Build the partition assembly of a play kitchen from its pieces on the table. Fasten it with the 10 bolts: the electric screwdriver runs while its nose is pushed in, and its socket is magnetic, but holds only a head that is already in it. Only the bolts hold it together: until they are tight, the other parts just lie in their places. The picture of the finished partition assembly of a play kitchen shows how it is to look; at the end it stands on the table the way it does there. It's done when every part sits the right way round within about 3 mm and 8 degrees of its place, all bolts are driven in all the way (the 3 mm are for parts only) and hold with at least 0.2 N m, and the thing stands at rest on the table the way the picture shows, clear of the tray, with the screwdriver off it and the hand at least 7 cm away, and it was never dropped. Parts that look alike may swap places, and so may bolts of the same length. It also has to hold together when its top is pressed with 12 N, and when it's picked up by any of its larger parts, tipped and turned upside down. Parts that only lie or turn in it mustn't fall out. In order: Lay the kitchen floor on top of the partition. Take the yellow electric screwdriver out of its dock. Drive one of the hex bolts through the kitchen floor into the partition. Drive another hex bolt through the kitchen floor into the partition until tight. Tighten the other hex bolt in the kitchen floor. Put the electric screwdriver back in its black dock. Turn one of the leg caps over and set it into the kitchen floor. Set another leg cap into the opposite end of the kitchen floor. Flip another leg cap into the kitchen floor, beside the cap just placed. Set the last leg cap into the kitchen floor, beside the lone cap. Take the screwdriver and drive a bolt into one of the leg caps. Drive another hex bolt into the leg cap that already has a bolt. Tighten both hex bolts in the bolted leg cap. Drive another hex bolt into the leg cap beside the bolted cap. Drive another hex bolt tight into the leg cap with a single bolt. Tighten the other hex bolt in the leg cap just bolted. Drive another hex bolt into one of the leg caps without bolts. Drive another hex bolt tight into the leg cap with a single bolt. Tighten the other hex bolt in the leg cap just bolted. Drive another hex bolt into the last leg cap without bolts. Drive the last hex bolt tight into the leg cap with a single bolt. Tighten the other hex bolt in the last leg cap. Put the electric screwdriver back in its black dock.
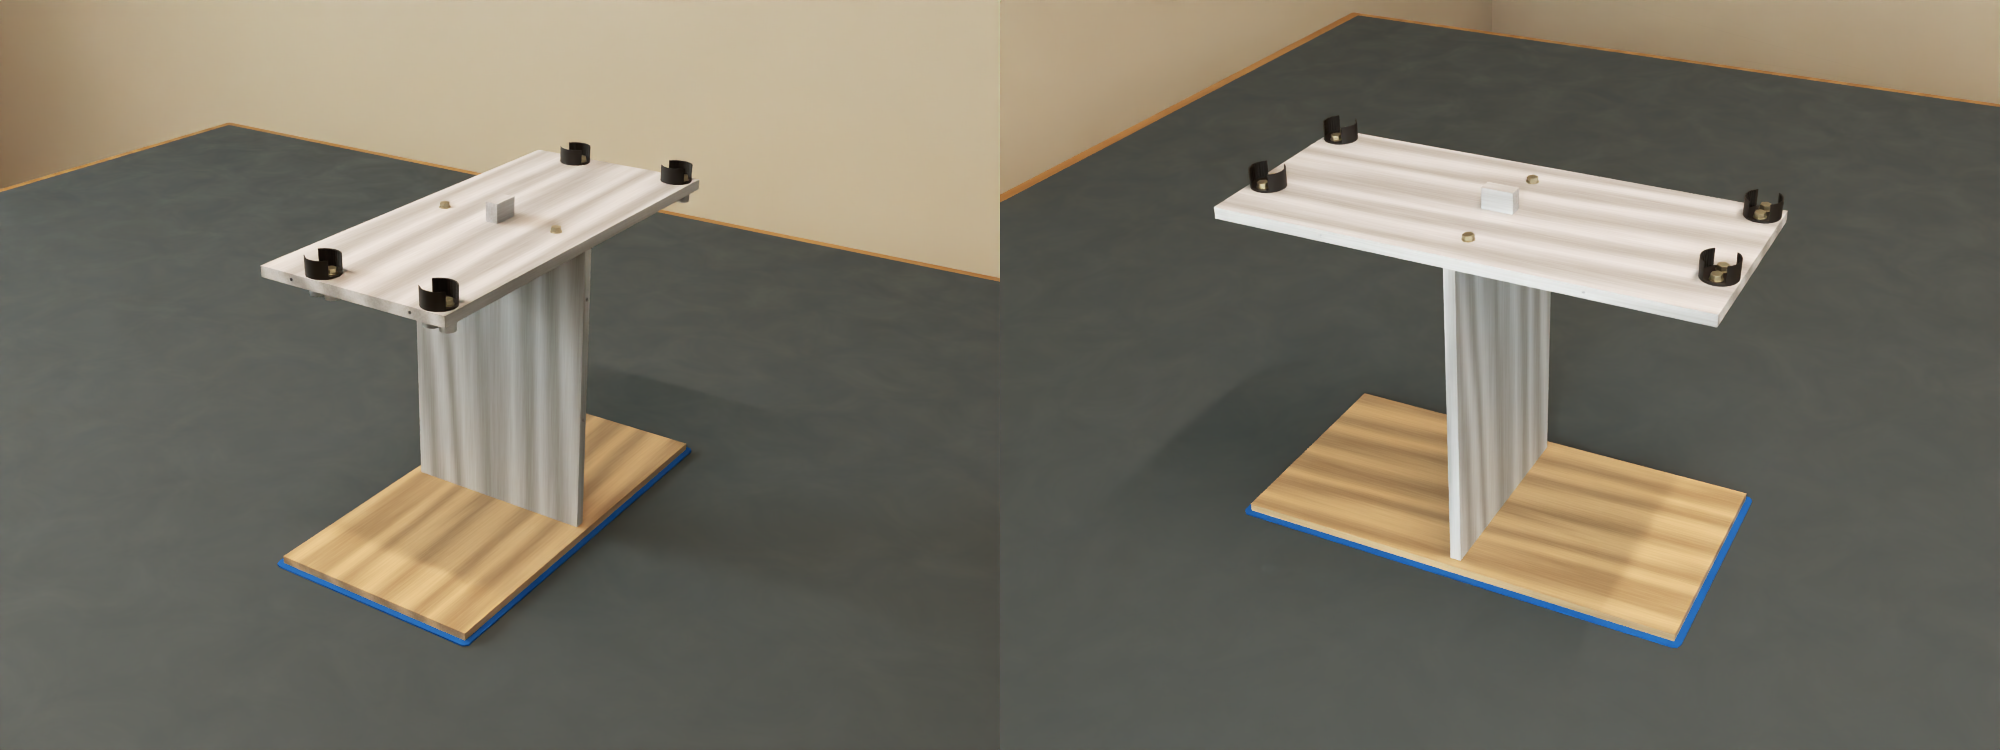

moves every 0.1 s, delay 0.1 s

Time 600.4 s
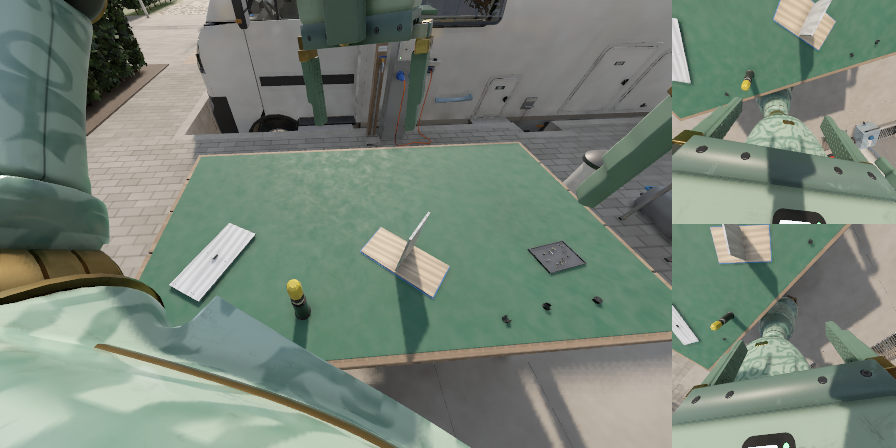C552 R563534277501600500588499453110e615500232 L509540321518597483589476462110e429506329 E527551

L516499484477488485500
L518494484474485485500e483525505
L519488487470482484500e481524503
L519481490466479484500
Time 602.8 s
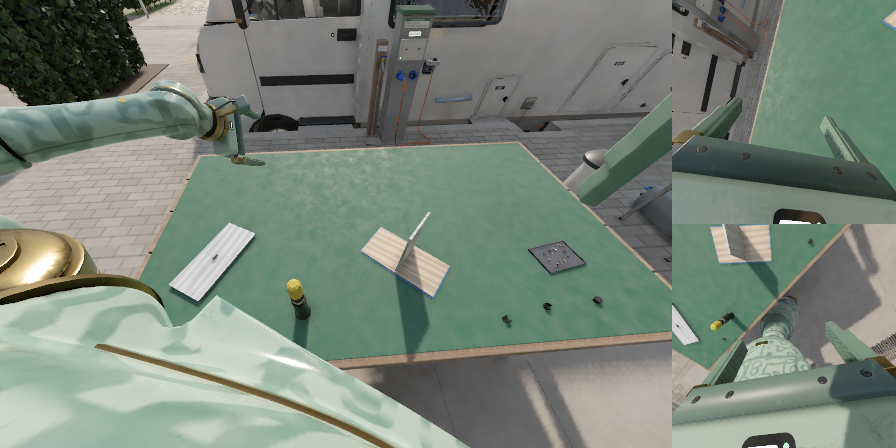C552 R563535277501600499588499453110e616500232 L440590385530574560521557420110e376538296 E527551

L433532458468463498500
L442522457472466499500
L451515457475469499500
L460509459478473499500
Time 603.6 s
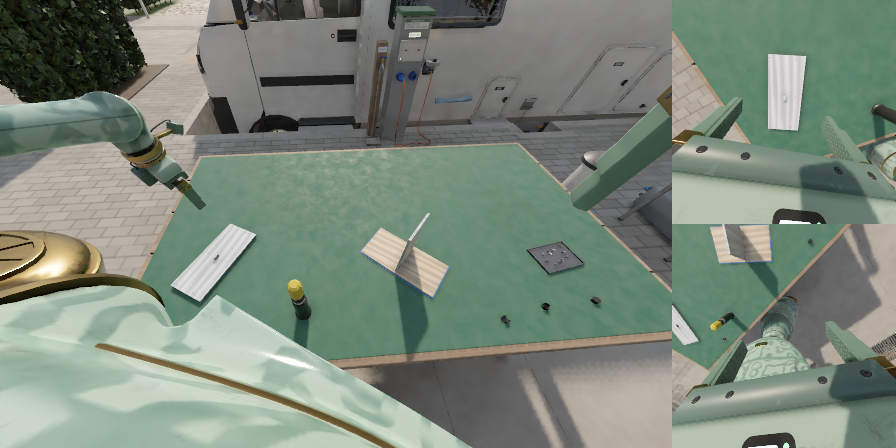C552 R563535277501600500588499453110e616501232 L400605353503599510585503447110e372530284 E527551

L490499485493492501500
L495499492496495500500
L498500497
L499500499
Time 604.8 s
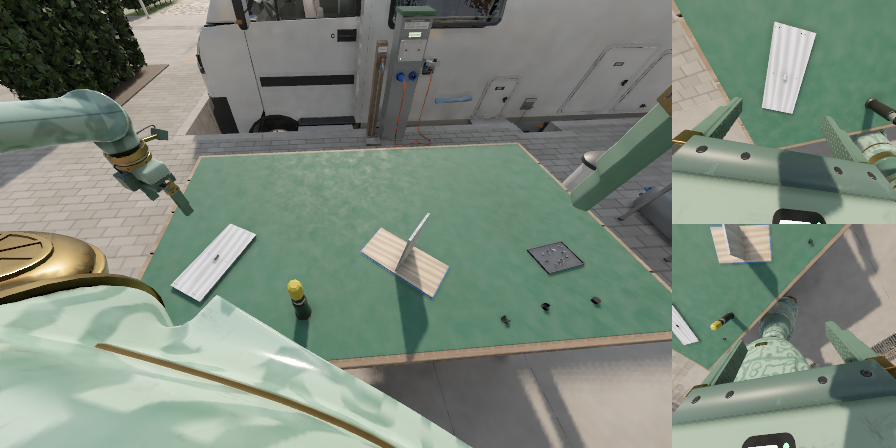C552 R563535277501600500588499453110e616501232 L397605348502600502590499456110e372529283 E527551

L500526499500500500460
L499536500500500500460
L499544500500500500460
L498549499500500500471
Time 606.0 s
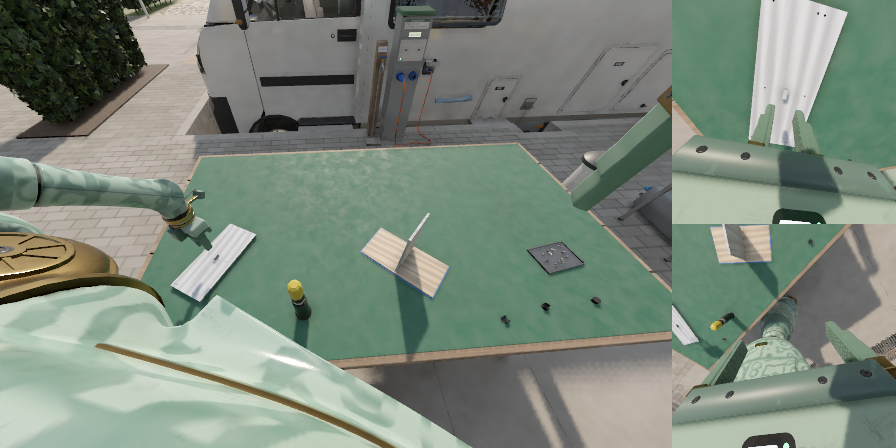C552 R563535277501600500588499453110e616501232 L397652347503600501590498456026e379545301 E527551

L500503500
hold
hold
hold
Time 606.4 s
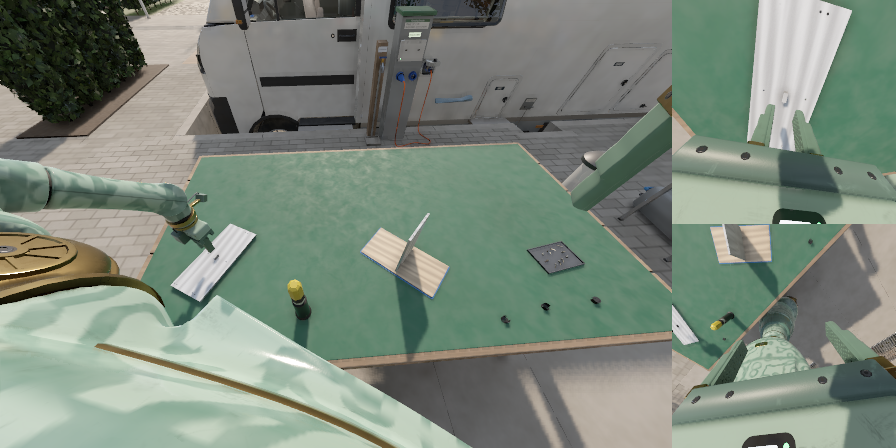C552 R563535277501600500588499453110e616501232 L397654348502600502590498456026e379546301 E527551

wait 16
L500501500501500500494
L500504500
L500509500
L500516500500499500500
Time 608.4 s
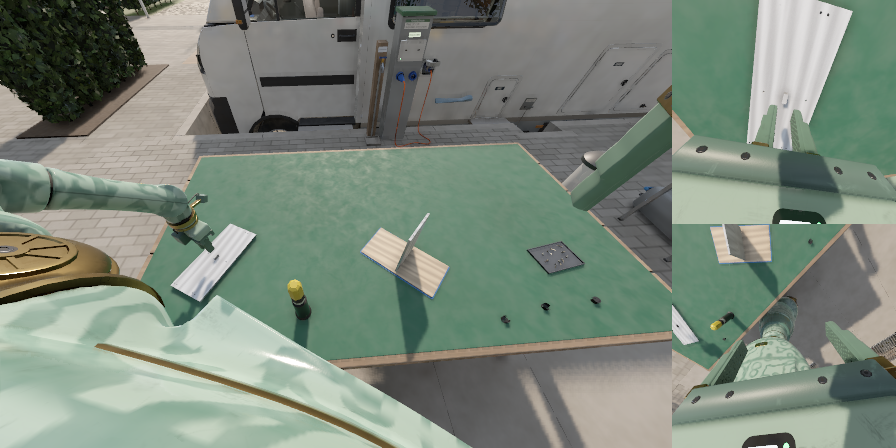C552 R563535277501600500588499453110e616501232 L397656348502600502590499456020e380547302 E527551

L501522500
L501523500
L501520500
L500516500
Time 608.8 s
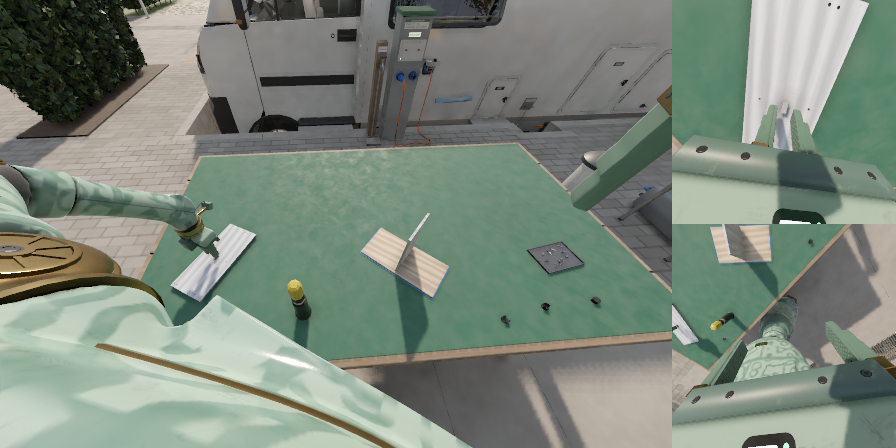C552 R563535277501600500588499453110e616501232 L397665348503600502590499457020e383553305 E527551

L500513500
L501509500
L501506499
L500502500
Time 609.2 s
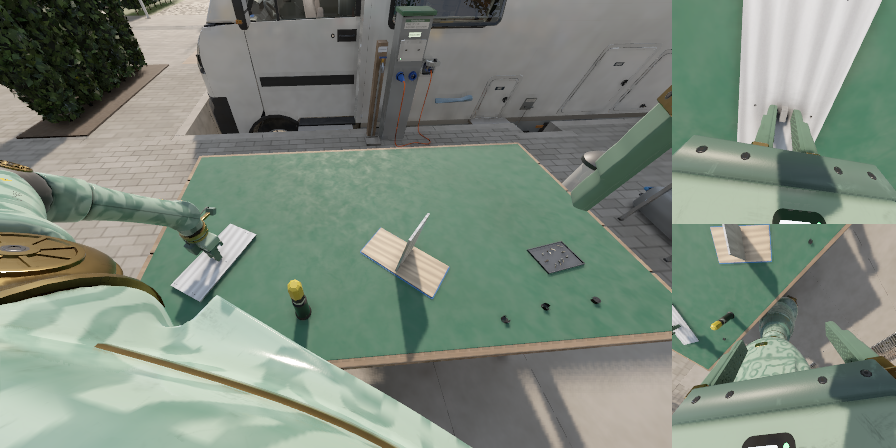C552 R563535277501600500588499453110e616501232 L397669348503600502590499457020e384556307 E527551

hold
hold
L500500500500499500480
hold
hold
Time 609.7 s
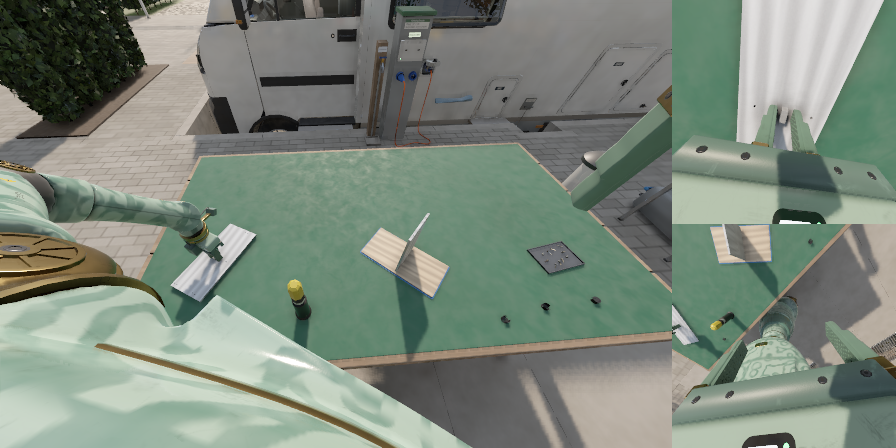C552 R563535277501600500588499453110e616501232 L397670348502600502590499457015e385556307 E527551

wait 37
L500499500
L501496500
L501491500
L500483501
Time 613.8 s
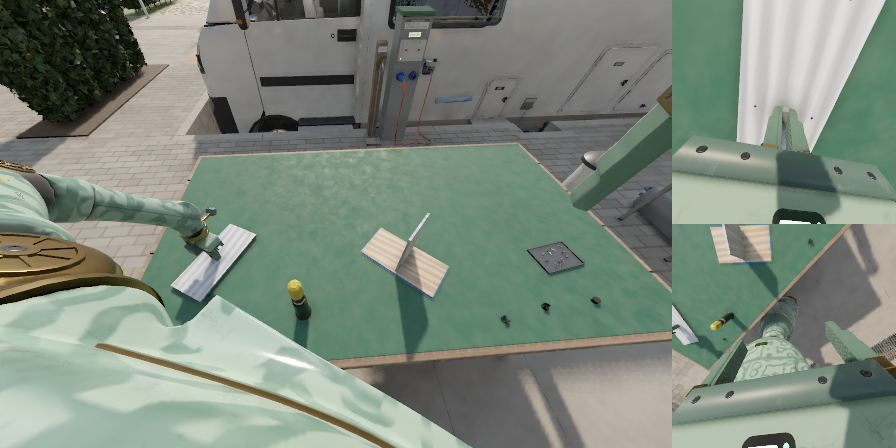C552 R563535277501600499588499453110e616501232 L398669348502600502590499457007e384556307 E527551

L500475501
L500468499
L501464498
L501460499
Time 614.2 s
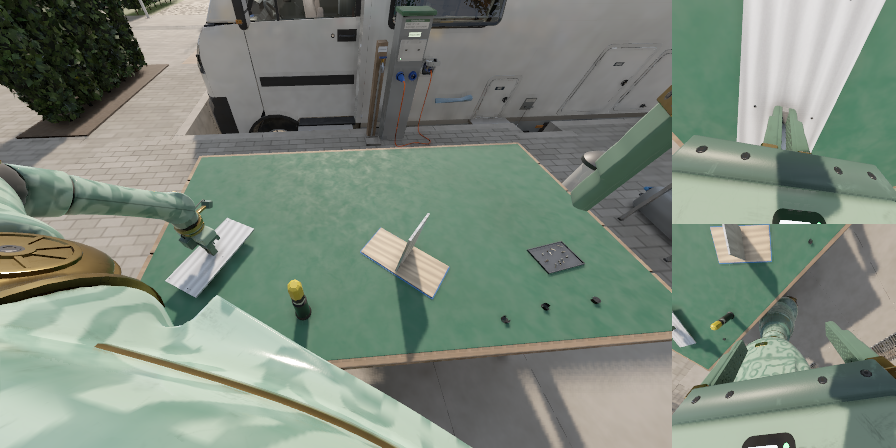C552 R563535277501600499588499453110e616501232 L398658348502600503591499458007e380547302 E527551

L501458500
L500457500e489483482
L500457499
L499457499
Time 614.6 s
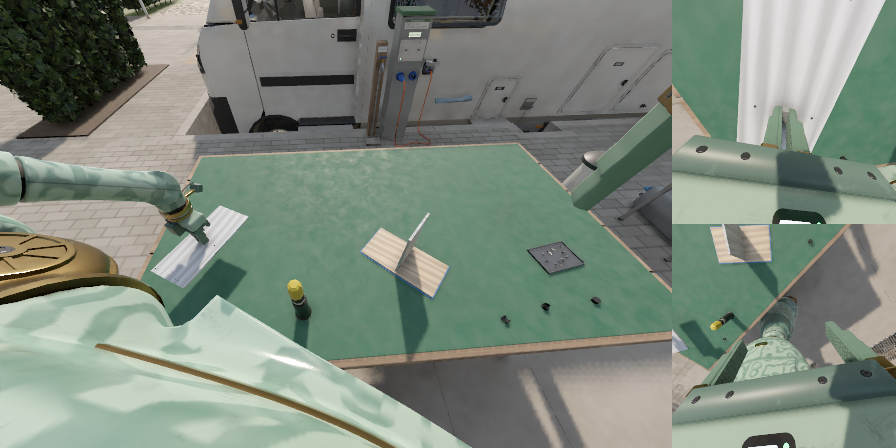C552 R563534277501600499588499453110e615500232 L398639348502600503591499458007e375537294 E527551

L499455500
L500457501
L501458502e495491487
L502463501
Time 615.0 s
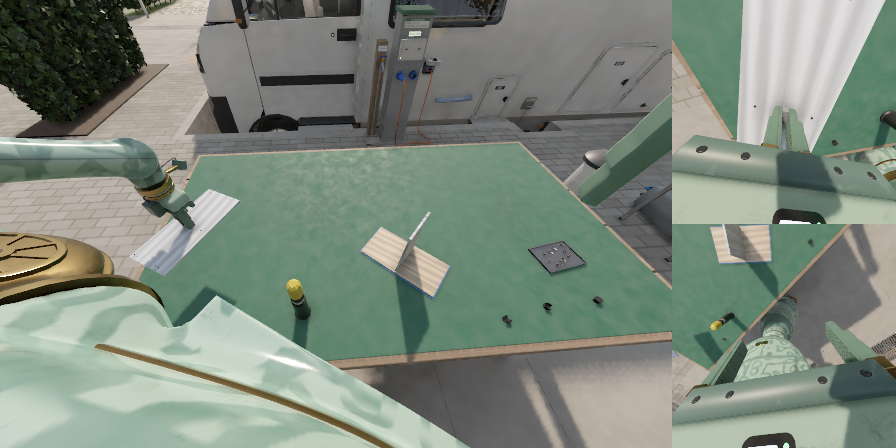C552 R563533277501600500588499453110e615500232 L397623348502600503591499458007e373532289 E527551

L501469499
L500479498
L500485500
hold
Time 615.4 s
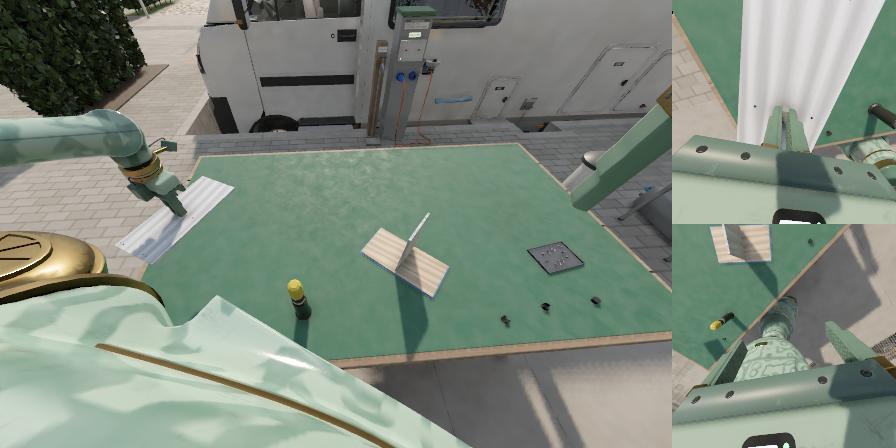C552 R563535277501600499588499453110e616501232 L398611348502600503591499458007e372531285 E527551

hold
hold
L500499499
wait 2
B500499501
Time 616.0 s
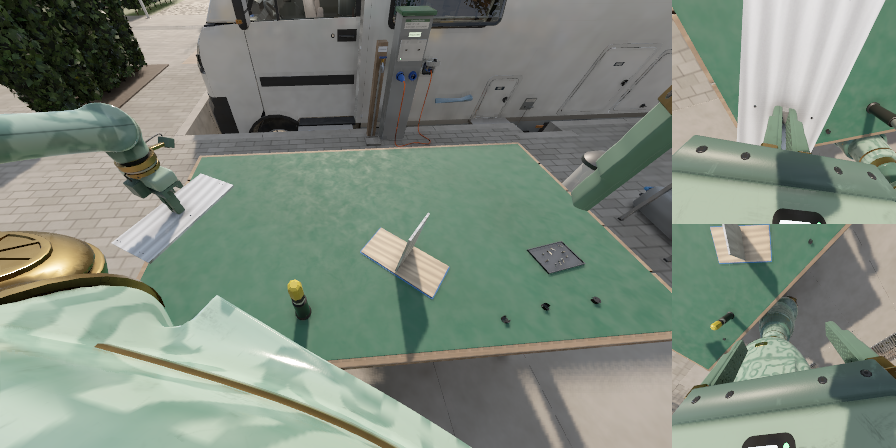C552 R563535277501600500588499453110e616500232 L398610348502600502591499458007e372530285 E527551

B502495504
B505486511
B509477520
B513468527
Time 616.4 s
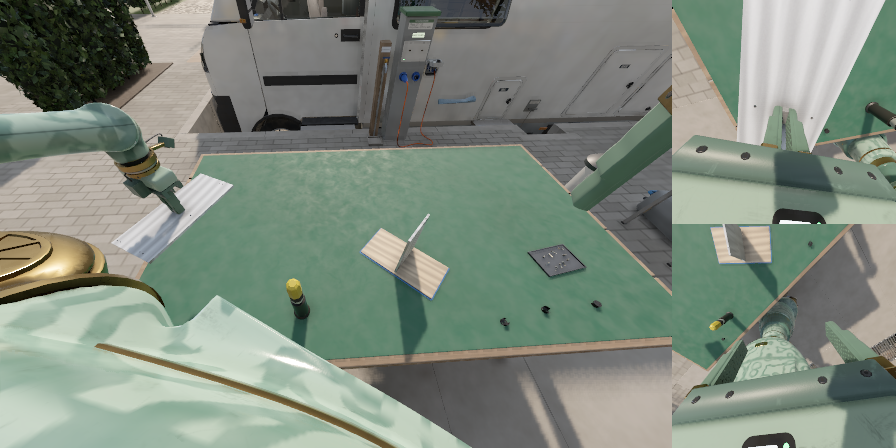C552 R564535277501600499588499453110e616500231 L398610348503600502591499458007e372530286 E527551

B517459534
B520452540
B522446546
B525441550
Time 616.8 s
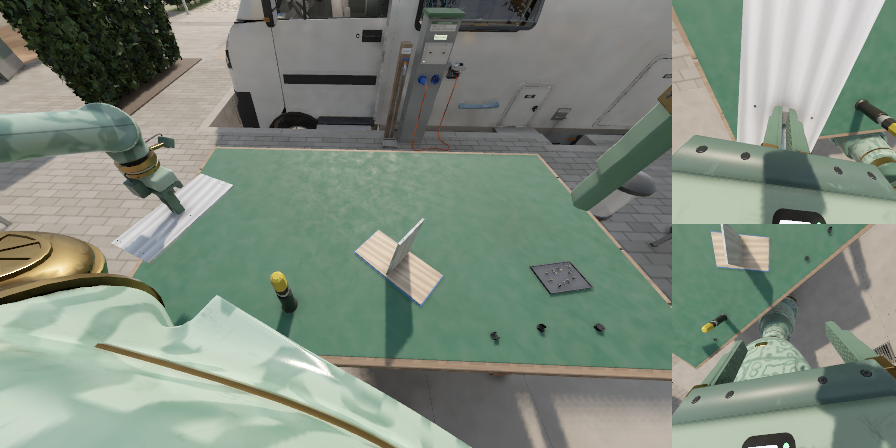C552 R563535277501600500588499453110e613500231 L398610348502600502591499458007e370530287 E527551

B527438553
B528436555
B528434556
B527435555
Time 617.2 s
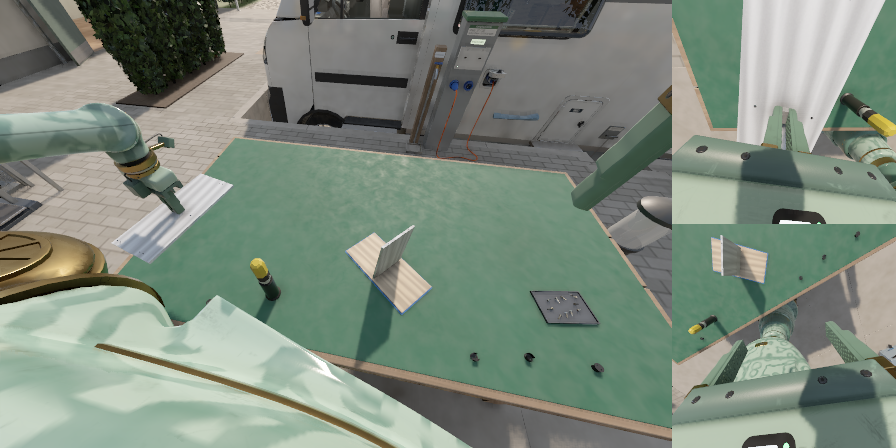C552 R563535277501600499588499453110e616500232 L398610348502600502591499458007e372530285 E527551

B526437553
B525441550
B523446546
B520452541
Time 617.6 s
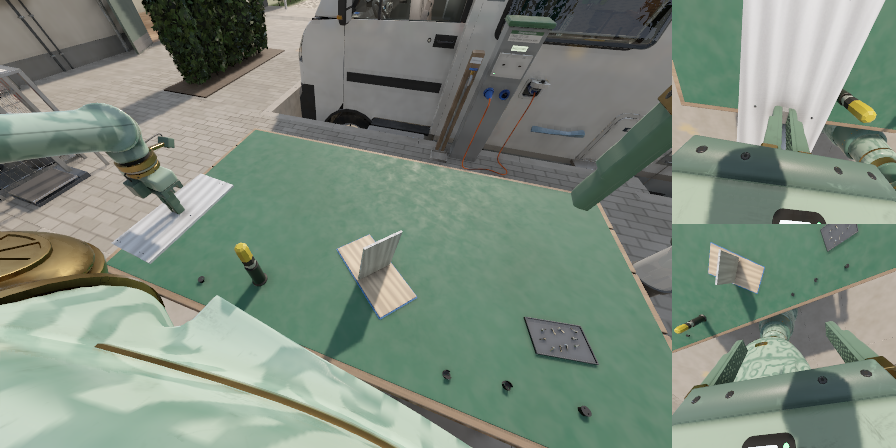C552 R563535277501600500588499453110e615501232 L398610348502600503591499458007e371530285 E527551

B517459534
B513467527
B509475520
B506485513
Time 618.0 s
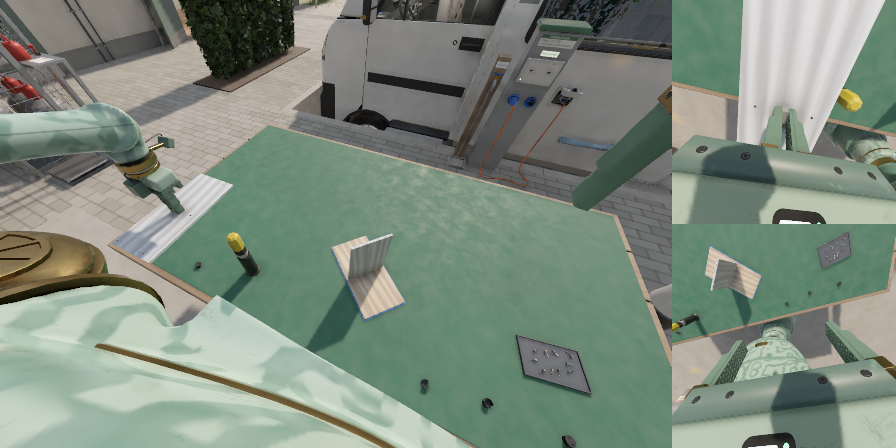C552 R563535277501600499588499453110e615501232 L397610348502600502591499458007e371530285 E527551

hold
hold
hold
hold
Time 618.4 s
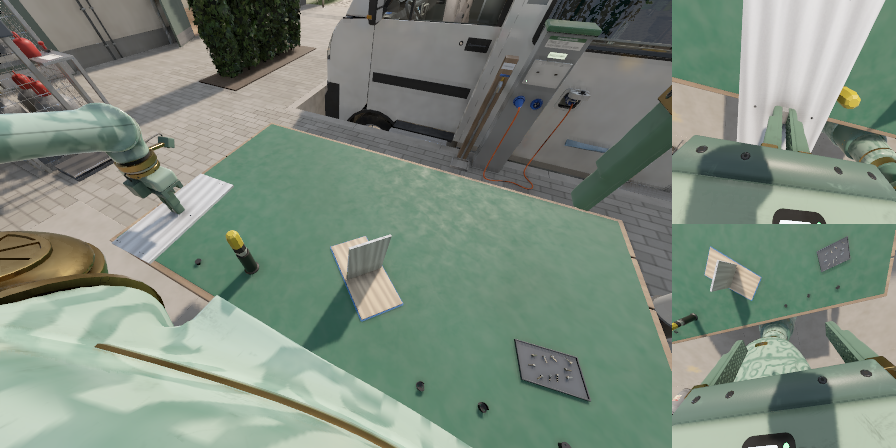C552 R563535277501600499588499453110e616501232 L398610348502600502591499458007e372530284 E527551

hold
hold
hold
hold
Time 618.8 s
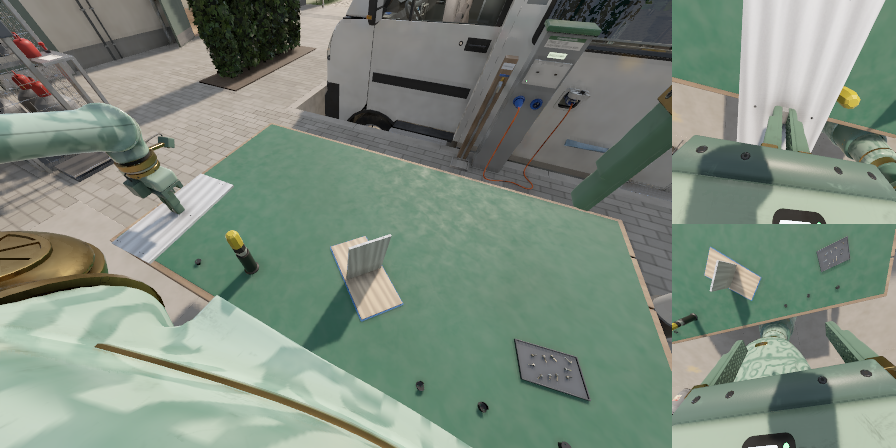C552 R563535277501600499588499453110e616501232 L398610348502600502591499458007e372530285 E527551

hold
hold
hold
hold
hold
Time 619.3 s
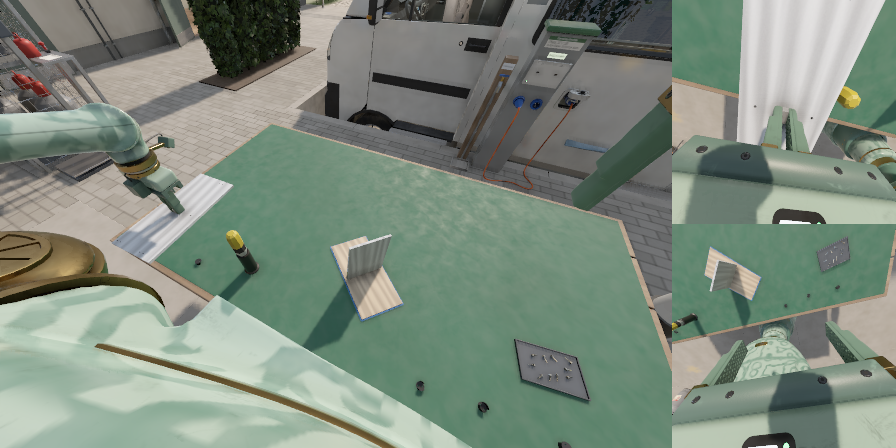C552 R563535277501600500588499453110e616501232 L398610348502600502591499458007e372530285 E527551

hold
E493502
E471507
E442514
E421520
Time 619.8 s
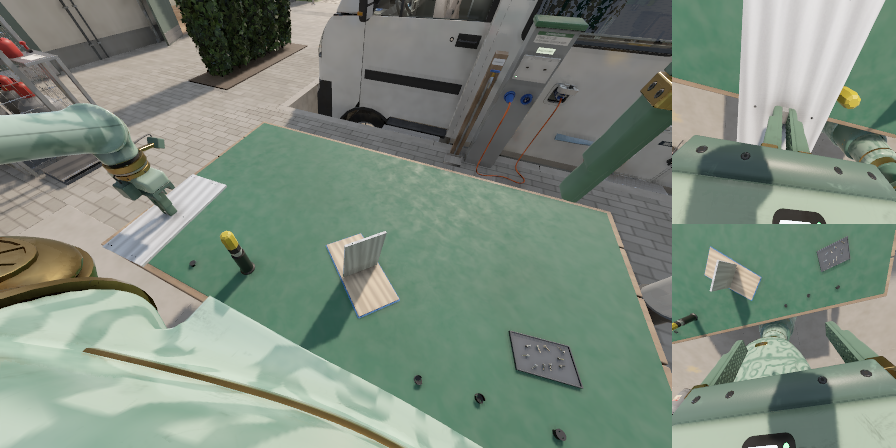C553 R561535281501600500591499458110e616500239 L391610342502600502593499463007e369530277 E524552

E421520
E443514
hold
hold
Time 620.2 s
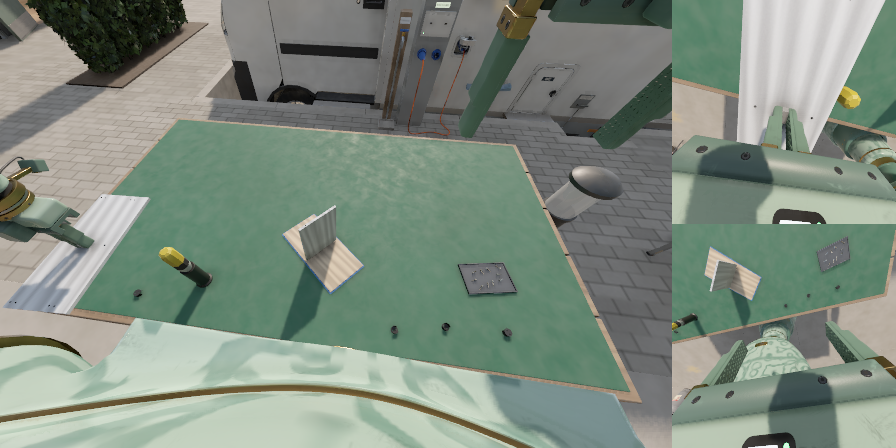C557 R544533298501600500599499487110e609499274 L364608306501600503600499492007e362529238 E507556

hold
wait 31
R500500499
R499501498499500501500
R497502497498501502500
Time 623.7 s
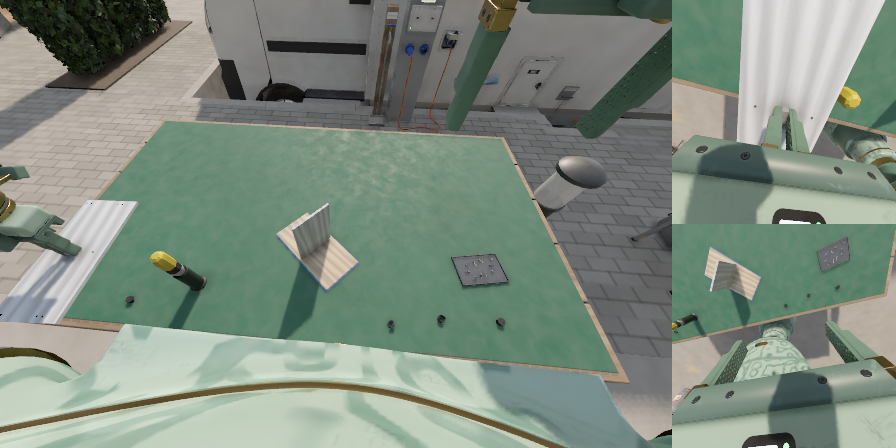C557 R542533299501600500599499489110e608499277 L362608303501600503600499495007e362529234 E505557

R494502495496502504500e500501501
R492503493495503505500
R490504491493504506500e501502501
R487505489491505507500e501503501
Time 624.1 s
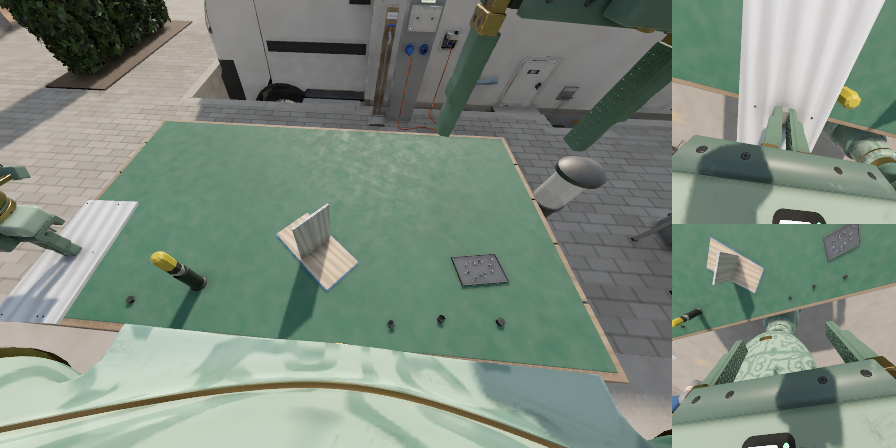C557 R539535296494600492599505485110e608501278 L362608303501600503600499495007e362529235 E505557

R484504487490506509500e501504501
R482503485488507510500e502506502
R480501483485509511500e502507503
R477498481482511512500e503508503
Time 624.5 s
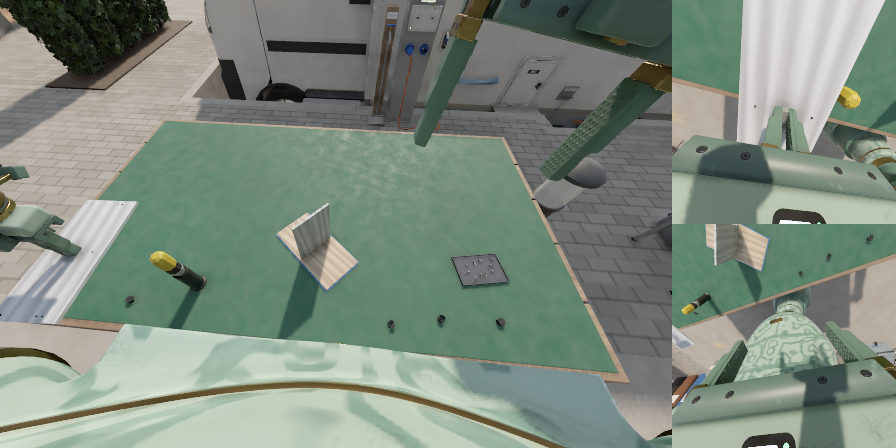C557 R531536290479595477595514473110e608502278 L362608303501600503600499495007e362529234 E505557

R474495480480514513500e503508503
R472491480477516513500e503509503
R471486480473517513500e503510503
R470481483470519513500e503511503
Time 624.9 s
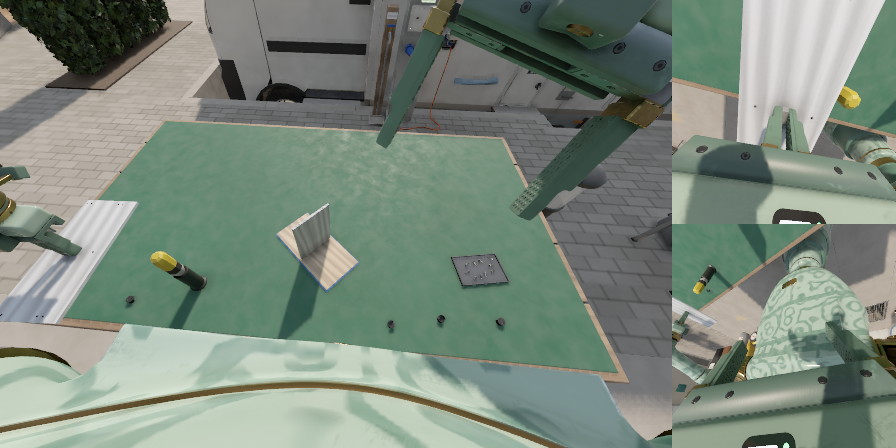C557 R521534283459581458586518452110e609504280 L362608303501600503600499495007e362528235 E505557

R469475487467522512500
R469470493463524510500e504512504
R470465500458525509500e504511503
R472463509454525508500
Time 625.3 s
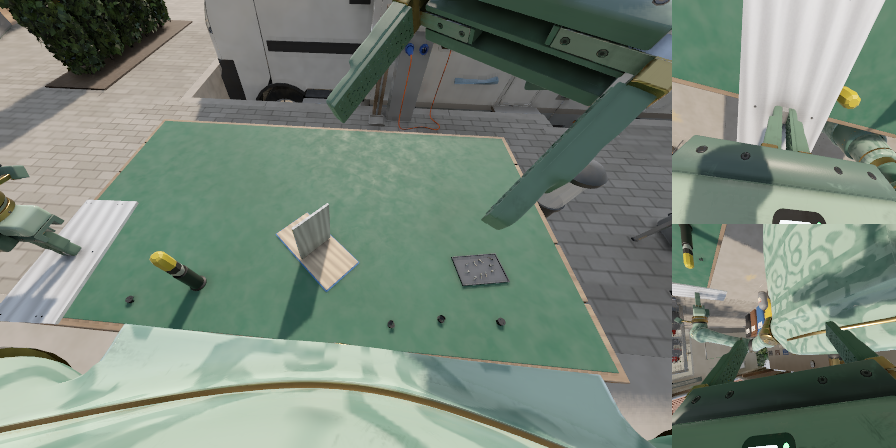C557 R508524278433548443564497423110e610509281 L362608303501600503600499495007e362529234 E505557

R475463519451526506500e505515502
R479465531447526504500
R483470541443526503500e505513501
R488478550440525502500
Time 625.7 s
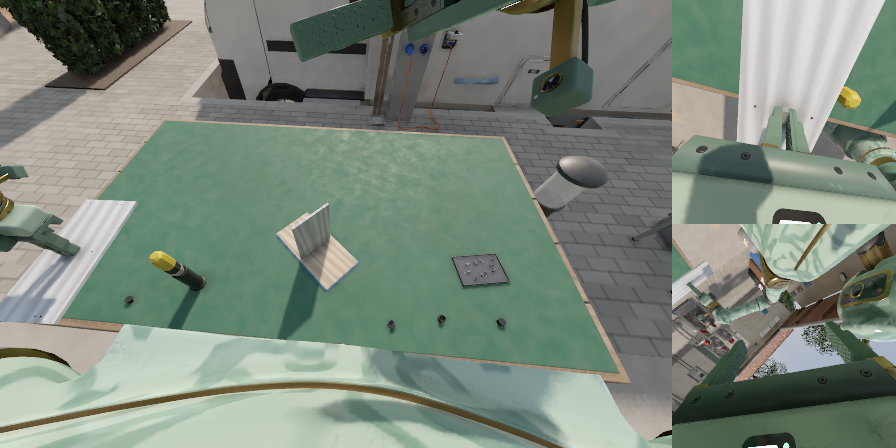C557 R497507290409499458533435431110e612515282 L362608303501600503600499495007e362528234 E505557

R492489558438523500500
R497503564435522500500
R501517567433522499500
R506533567431523497500
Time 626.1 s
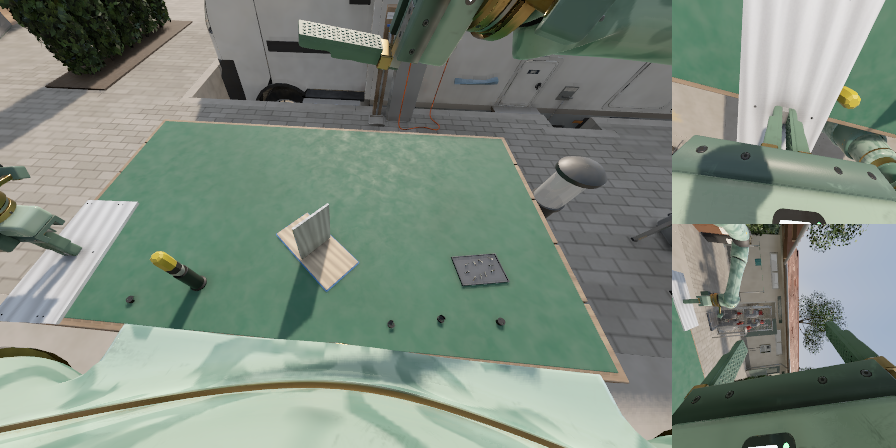C557 R495507316402480501520402504110e613521283 L362608303501600503600499495007e362529234 E505557

R511548563430523496500
R517560556431524495500
R523565545435526494500
R528565534441527493500
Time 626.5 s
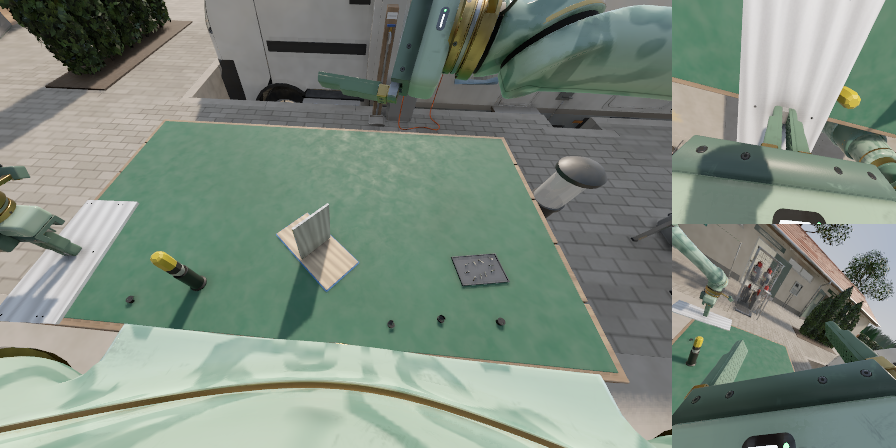C557 R501530339409509541530445578110e614522283 L362608303501600503600499495007e362529234 E505557

R532563522446527492500
R535558513452527492500e501498499
R537552504456527491500e500498499 Le500500500
R538547497460526490500e499497499
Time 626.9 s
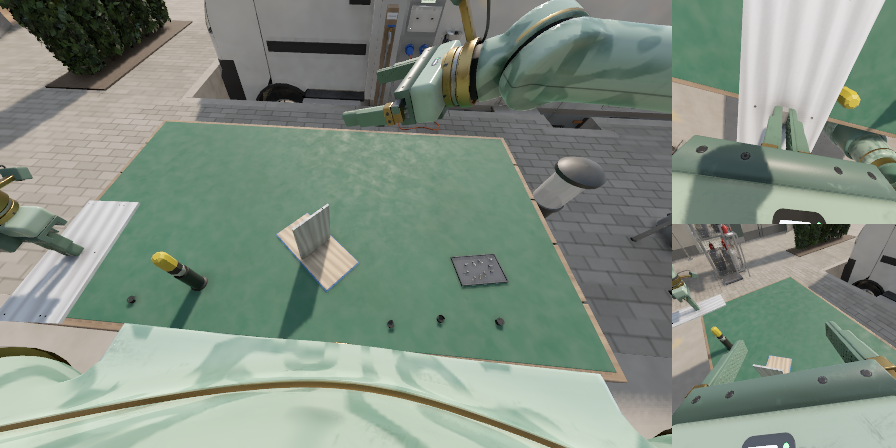C557 R515556346431553550559500581110e615524283 L362609303501600503600499495007e362529235 E505557

R539542491464526489500e499496500 Le500504499
R539533487467525489500e499494500
R538527482471524489500e499493500 Le499495502
R536526478474523488500e498497500
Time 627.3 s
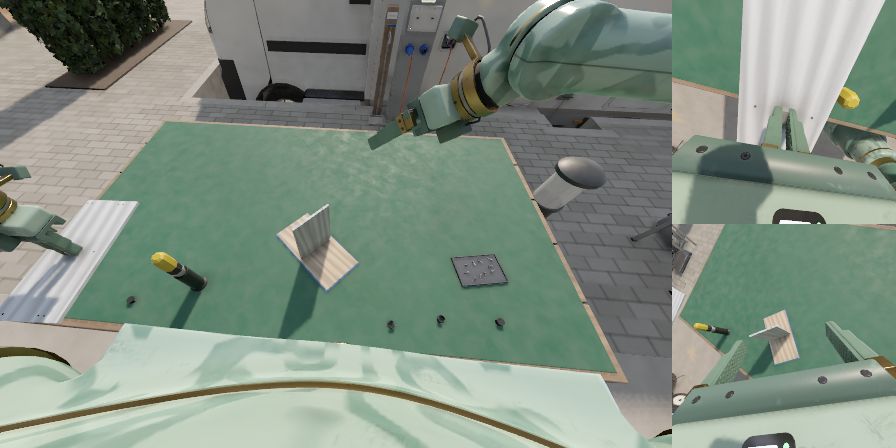C557 R531571341457582537585522548110e615523282 L362610303501600503600499495007e361530235 E505557

R534521479477521488500e498497500 Le501504499
R532514480479519488500e498496500
R530508480482517489500e498494500
R527508480485515489500e499497501
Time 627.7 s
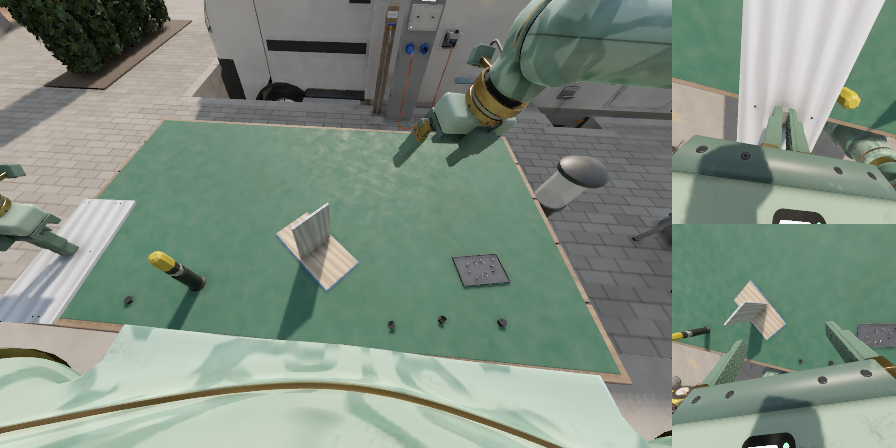C557 R544575332480596519597517516110e615519281 L362607302501600503600499495007e362528234 E505557

R523504483488513490500e499496501
R520503486489511491500e498498501 Le500501500
R518502488491510492500
R515501490493508493500e499499501
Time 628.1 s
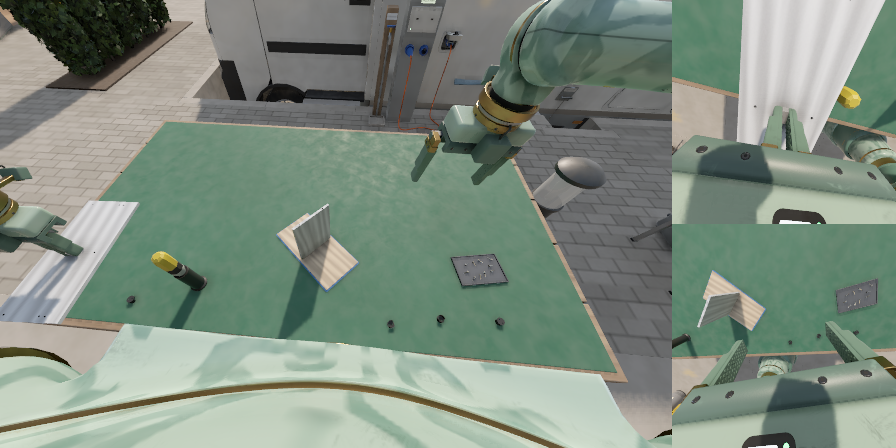C557 R552578327493600507600507498110e615520281 L362608303501600503600499495007e362528235 E505557

R511498492495505494500 Le500499500
R508499493496504496500
R505501496498503497500
R503498500
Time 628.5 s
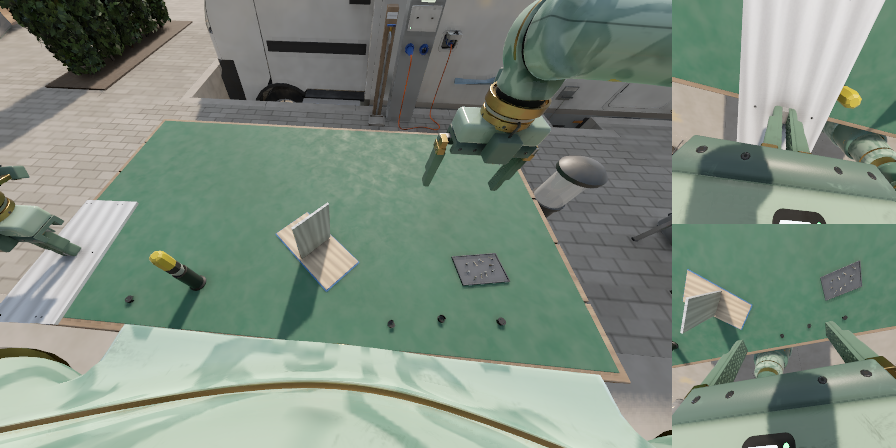C557 R556578323501600500599499490110e615519281 L362608303501600503600499494007e362528234 E505557

R501500499
hold
hold
hold
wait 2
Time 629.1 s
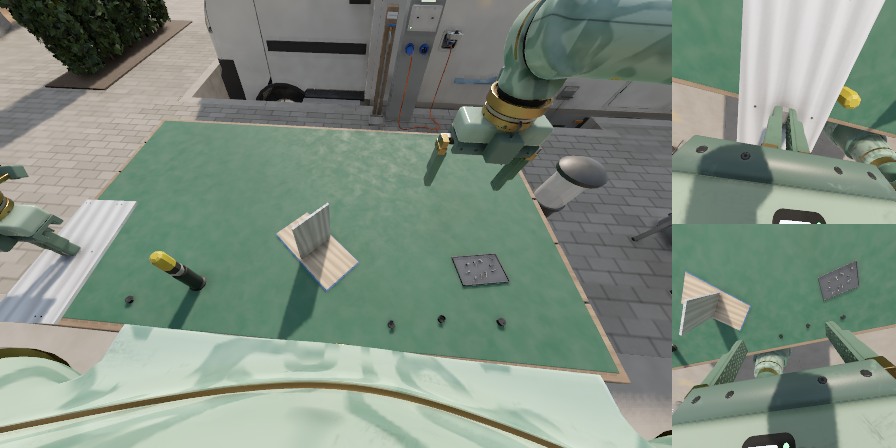C557 R557578323501600500599499490110e615519281 L362608303501600503600499495007e362528234 E505557

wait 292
L502499500500501500500
L506499502500504500500
L515499504500508500500
L525501507500513500500
L533502509500518500500
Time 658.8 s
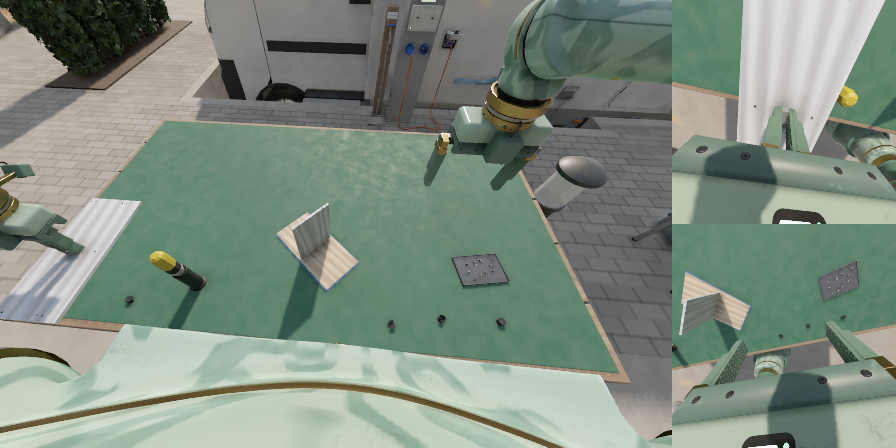C557 R557578323501600500599499490110e615519281 L366608304501600503599499487007e362529236 E505557

L538502510500521500500
L540501511500523500500
L540501511500523499500
L540501511500523499500
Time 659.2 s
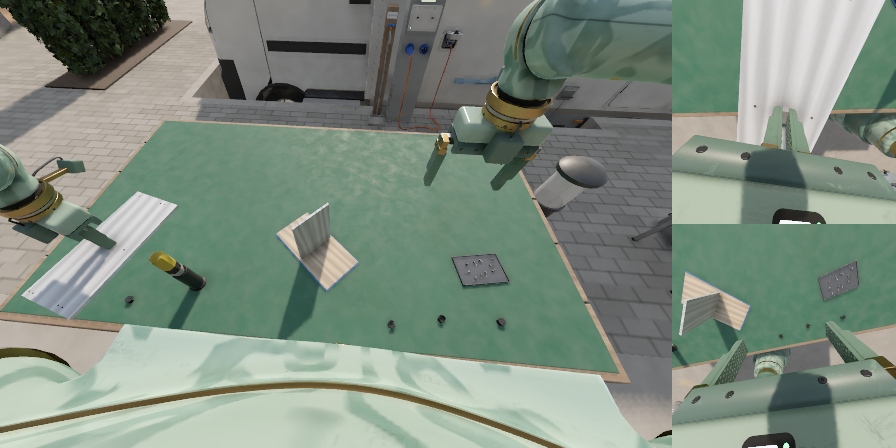C557 R557578323501600500599499490110e615519281 L382609309502600502590499457007e361533244 E505557

L541501511500523500500
L542501512500523500500
L544501513500524500500
L543501513500524499500
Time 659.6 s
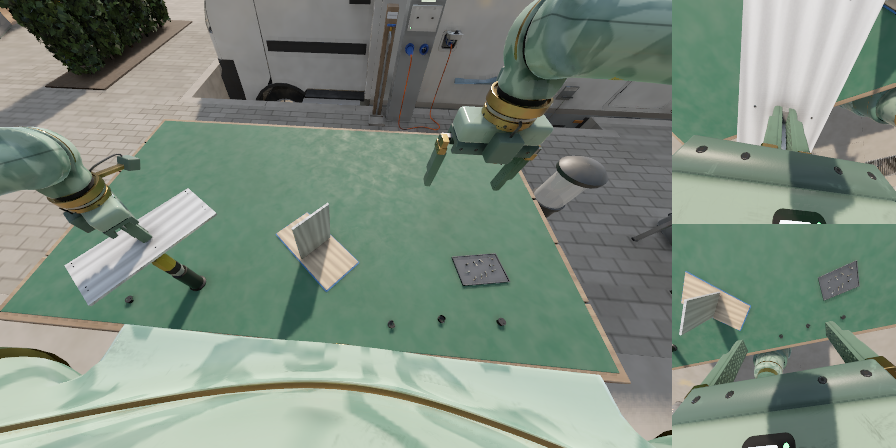C557 R557578323501600500599499490110e615519281 L399610314503600501571499429007e362541255 E505557

L541501512501523499500e509516532
L541501510501523500500
L543500510501523500500
L545500510500523500500
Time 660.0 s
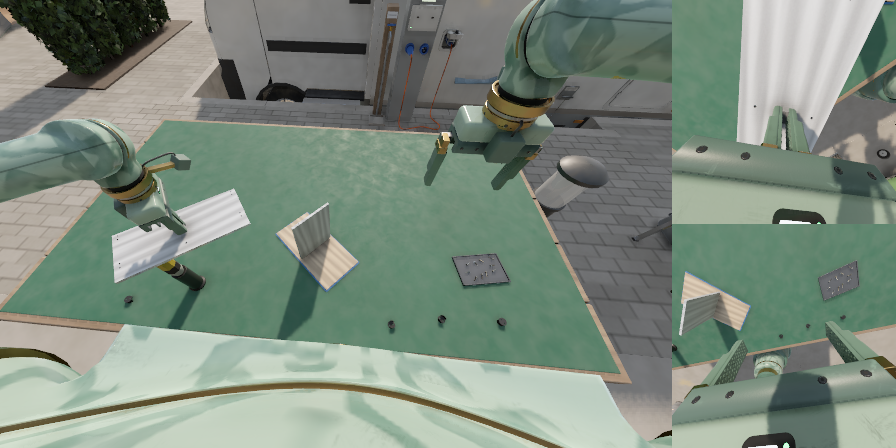C557 R557577323501600500599499490110e615519281 L417610319503600501542499409007e367547269 E505557

L544500511500523500500
L543500512500524500500
L543500513500523499500
L542501512500523499500
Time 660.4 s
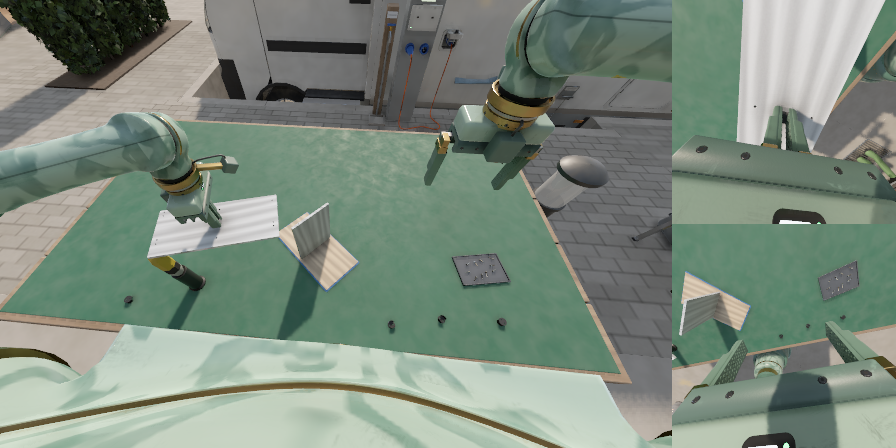C557 R557577323501600500599499490110e615519281 L435610324503600499509499400007e377553285 E505557

L541502511500523500500
L541502510501523500500
L542501510501523500500e534513525
L542500510501523499500
